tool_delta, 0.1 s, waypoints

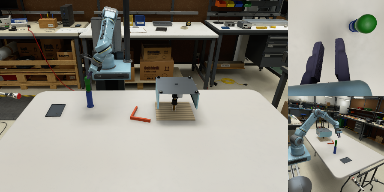R -334 555 1243, -53 85 -5, -9 0 100, 20. Base. Camera 811, 0 49 87, 100 -1 0

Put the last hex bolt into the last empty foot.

R541499526493492512500 B500500500
